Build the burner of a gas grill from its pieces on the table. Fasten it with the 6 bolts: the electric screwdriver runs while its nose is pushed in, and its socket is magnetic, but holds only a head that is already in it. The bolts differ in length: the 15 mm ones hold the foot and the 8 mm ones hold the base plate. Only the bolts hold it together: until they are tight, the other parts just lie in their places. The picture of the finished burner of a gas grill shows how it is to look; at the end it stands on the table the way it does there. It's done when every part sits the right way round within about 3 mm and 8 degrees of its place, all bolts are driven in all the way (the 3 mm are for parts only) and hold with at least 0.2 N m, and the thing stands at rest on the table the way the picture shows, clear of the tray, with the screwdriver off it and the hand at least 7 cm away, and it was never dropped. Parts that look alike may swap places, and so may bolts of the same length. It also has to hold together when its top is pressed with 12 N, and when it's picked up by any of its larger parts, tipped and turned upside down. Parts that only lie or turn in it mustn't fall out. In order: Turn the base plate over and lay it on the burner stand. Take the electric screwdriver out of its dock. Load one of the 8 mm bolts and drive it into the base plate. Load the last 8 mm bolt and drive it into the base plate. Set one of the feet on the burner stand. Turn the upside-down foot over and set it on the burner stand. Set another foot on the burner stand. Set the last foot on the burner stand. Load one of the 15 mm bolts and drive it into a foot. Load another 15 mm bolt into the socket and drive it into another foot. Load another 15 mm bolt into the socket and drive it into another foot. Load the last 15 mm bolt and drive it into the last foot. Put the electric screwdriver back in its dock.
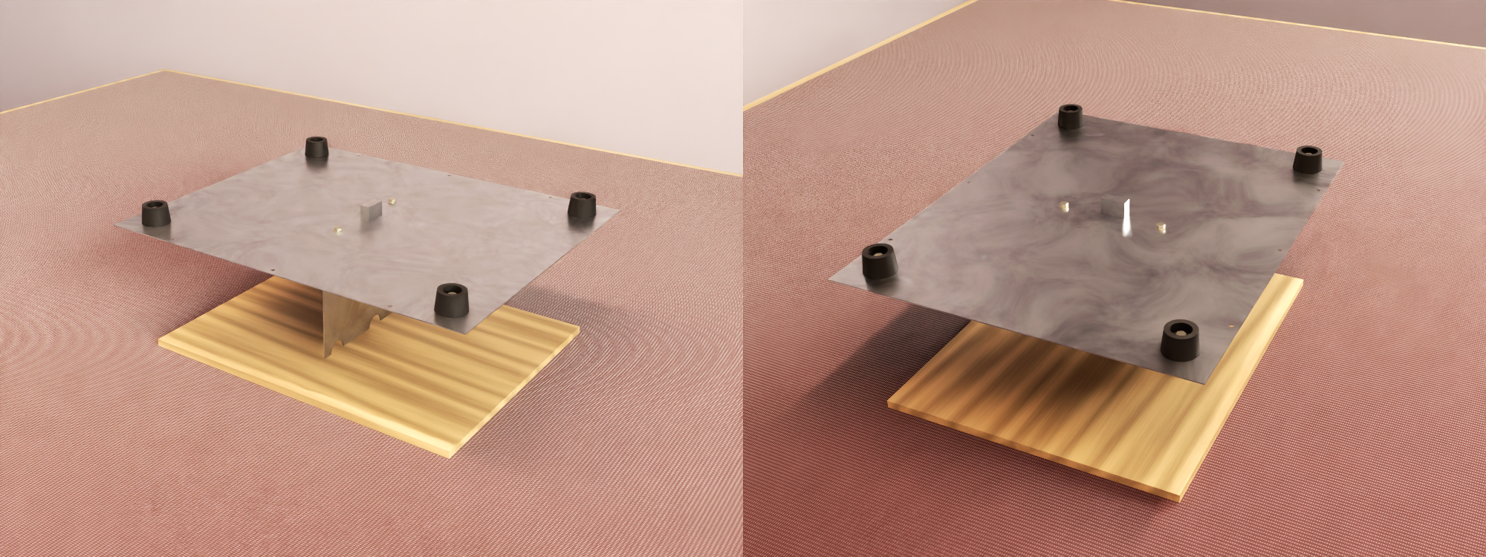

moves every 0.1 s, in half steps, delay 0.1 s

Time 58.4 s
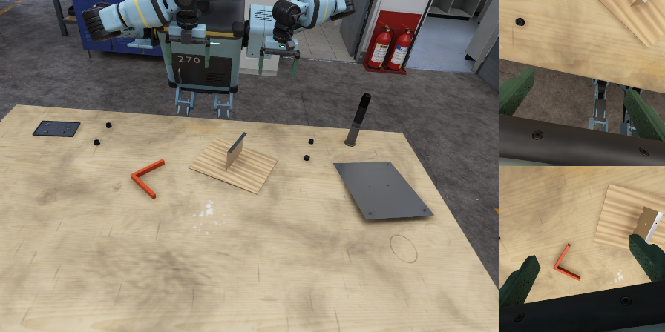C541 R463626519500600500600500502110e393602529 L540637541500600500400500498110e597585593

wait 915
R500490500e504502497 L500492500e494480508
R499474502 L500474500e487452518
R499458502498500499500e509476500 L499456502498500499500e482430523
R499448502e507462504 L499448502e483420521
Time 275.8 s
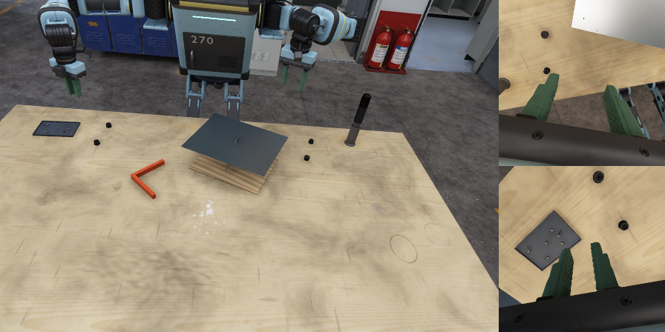C541 R358668525500600500592500460024e334611599 L553637520500600500409500541056e605600574

hold
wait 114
R500500500500500500486
R496504500 L506500501
R491510500500502500500 L516500503
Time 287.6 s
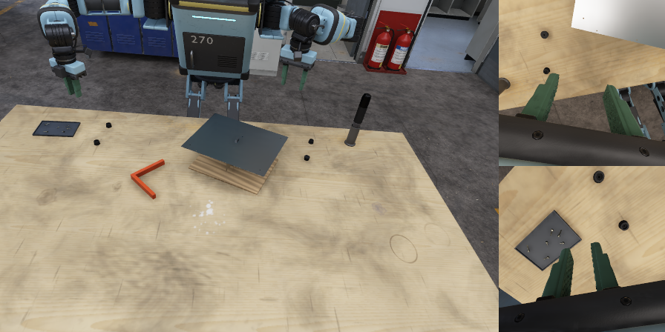C541 R358668525500600500592500460021e334611599 L553637520500600500409500541056e605600574

R480522499500506500500 L531502509
R468536498500510500500 L551504514500502500500
R454552498500512500500 L573504520500504500500
R443564499500514500500 L590504526500504500500
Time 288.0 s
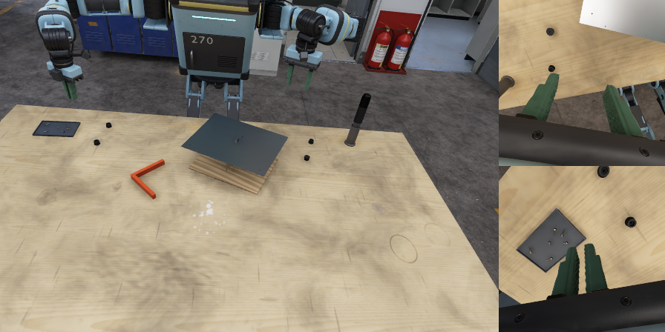C541 R352674525500600500589500455009e333612600 L562638522500600500409500542056e611602582

R438568499500516500500 L598502528500504500500
R436570498500516500500 L601504529
R439570497500516500500 L601504529500504500500
R445566498499514502500 L600504529
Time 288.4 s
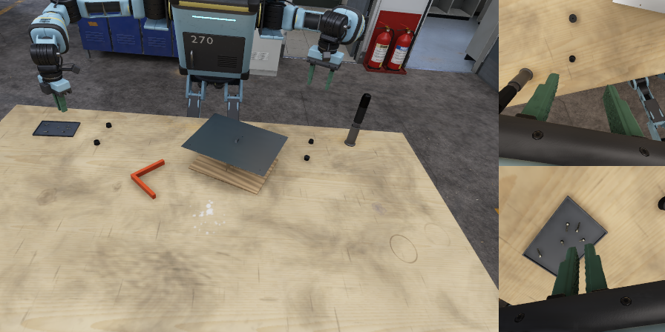C541 R341687524500600501584500446009e334615599 L580638528500600500410500544056e616604593

R454560498497512501500 L600502527501504498500
R465552499497510501500 L600504529
R478542500500506500500 L600506529502504501500
R491532500 L600506527500504500500
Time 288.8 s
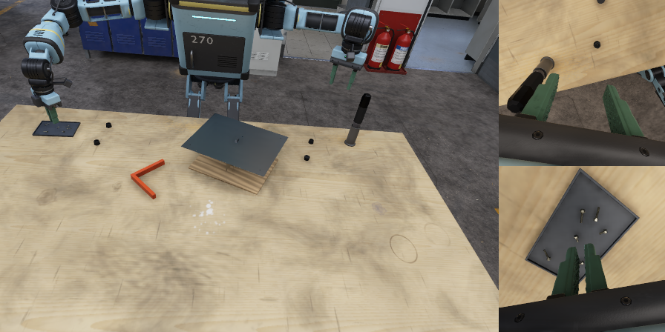C541 R331700524500600500579500438009e335618596 L602639534500600501412500547056e621607605

R497520501 L597506525
R500512500 L590510526501502498500
L574520523
L556532514500502500500
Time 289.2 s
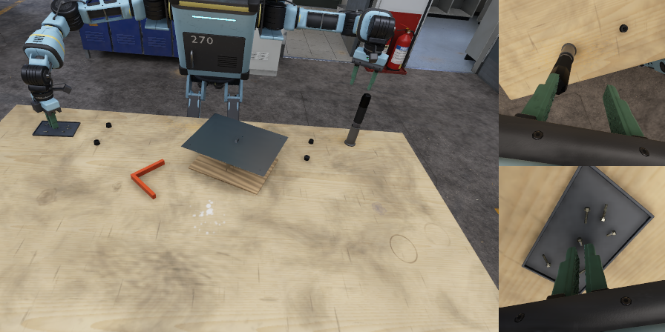C541 R329705524500600500578500438009e335620595 L623641540499600501413499549056e622608613

L534548508
L518560504
R500502500 L506564501
L501564498
